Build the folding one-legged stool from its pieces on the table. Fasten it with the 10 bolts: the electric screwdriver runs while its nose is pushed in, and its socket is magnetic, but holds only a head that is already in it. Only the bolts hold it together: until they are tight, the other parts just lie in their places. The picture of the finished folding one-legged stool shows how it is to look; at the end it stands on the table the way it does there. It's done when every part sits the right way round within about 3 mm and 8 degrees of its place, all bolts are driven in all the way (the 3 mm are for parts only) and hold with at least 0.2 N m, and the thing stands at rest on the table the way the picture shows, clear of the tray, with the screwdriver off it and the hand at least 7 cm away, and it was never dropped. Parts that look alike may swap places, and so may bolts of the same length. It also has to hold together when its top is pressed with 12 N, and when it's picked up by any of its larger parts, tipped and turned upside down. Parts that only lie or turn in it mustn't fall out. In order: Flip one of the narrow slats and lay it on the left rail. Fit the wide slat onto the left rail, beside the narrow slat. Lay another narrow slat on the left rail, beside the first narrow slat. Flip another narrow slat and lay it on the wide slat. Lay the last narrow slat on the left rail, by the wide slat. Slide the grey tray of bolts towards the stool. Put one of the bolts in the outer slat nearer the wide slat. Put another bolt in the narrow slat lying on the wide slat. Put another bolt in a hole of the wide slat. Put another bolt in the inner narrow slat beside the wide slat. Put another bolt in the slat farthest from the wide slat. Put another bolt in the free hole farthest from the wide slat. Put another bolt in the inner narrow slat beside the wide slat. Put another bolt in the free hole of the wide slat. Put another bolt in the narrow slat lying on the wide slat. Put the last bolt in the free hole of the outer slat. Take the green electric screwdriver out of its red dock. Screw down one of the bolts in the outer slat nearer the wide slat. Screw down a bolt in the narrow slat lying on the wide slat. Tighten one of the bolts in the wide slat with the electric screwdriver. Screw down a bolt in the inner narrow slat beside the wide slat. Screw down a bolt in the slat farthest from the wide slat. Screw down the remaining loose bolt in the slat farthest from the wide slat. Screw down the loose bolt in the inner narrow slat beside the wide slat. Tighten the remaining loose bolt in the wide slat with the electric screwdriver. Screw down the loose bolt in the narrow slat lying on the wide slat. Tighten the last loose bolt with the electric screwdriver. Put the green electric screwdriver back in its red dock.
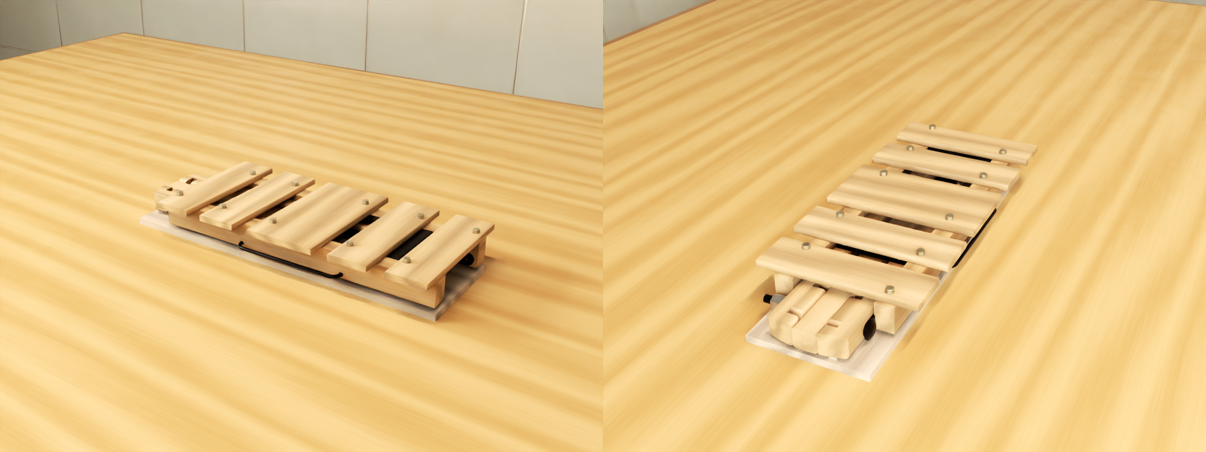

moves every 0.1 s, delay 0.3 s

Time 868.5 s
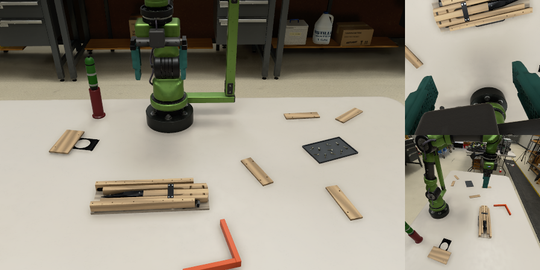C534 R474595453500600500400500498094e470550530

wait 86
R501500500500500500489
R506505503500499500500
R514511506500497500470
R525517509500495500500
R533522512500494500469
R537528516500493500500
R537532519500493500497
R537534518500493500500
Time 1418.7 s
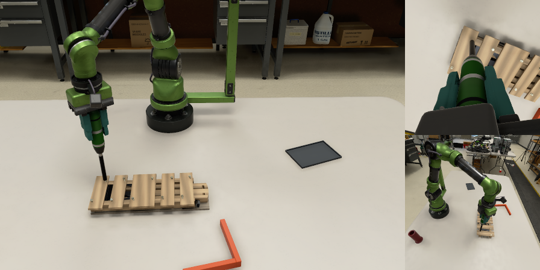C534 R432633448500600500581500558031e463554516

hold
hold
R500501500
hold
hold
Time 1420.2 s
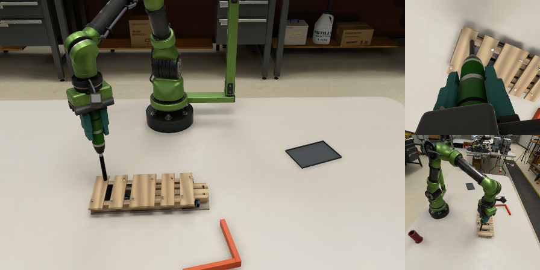C534 R432633448500600500581500558031e463554516

R500504501
hold
R500504501
R500504501
hold
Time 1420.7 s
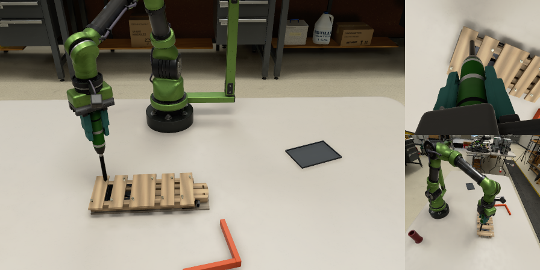C534 R432633448500600500581500558031e463554516

hold
R499504501
hold
hold
hold
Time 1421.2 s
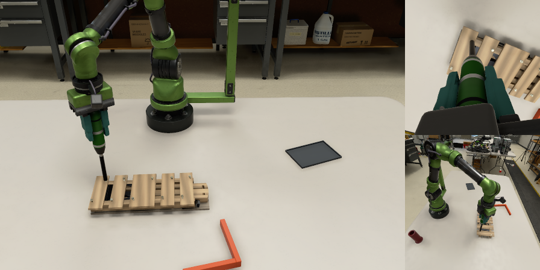C534 R432633448500600499581500558031e463554517

hold
hold
R500505501
R500507501
R500508500
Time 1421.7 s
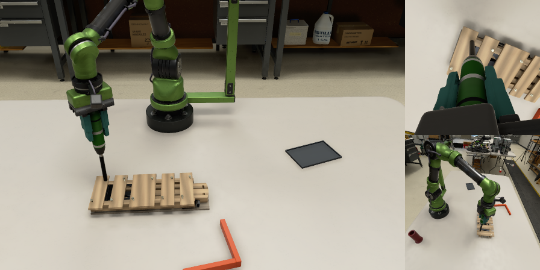C534 R432634448500600499581500558031e463554516

hold
hold
R500507501
hold
R500507501
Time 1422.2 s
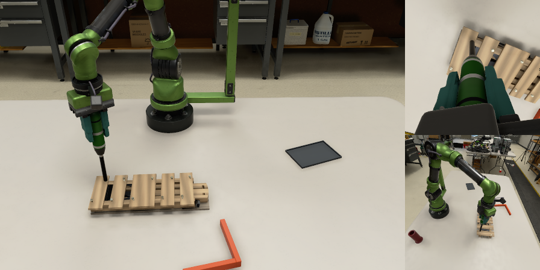C534 R432634448500600500581500558031e463554516

R500508501
hold
hold
hold
hold
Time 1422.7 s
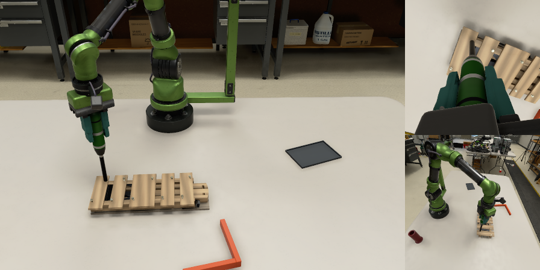C534 R432634448500600500581500558031e463554516

hold
hold
hold
R500507502
hold
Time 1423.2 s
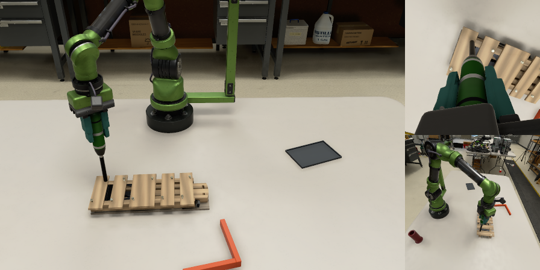C534 R432634448500600500581500558031e463554516

hold
hold
hold
hold
hold
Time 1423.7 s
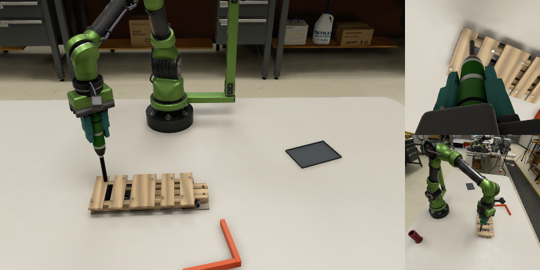C534 R432635448500600499581501558031e463554516

hold
hold
hold
hold
hold
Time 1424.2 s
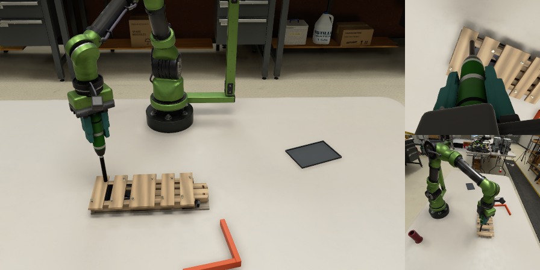C534 R432635448500600499581501559031e463554516

hold
hold
hold
hold
hold
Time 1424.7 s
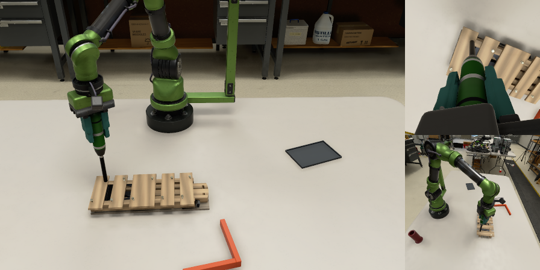C534 R432635448500600499581501559031e463554516

hold
hold
hold
hold
hold
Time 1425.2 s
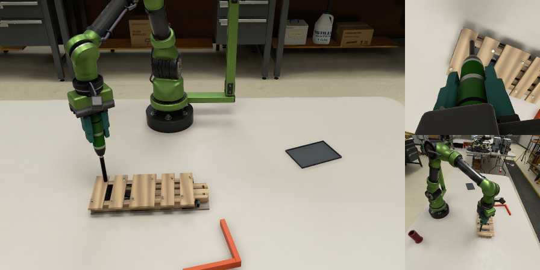C534 R432635448500600499581501558031e463554516

hold
hold
hold
hold
hold
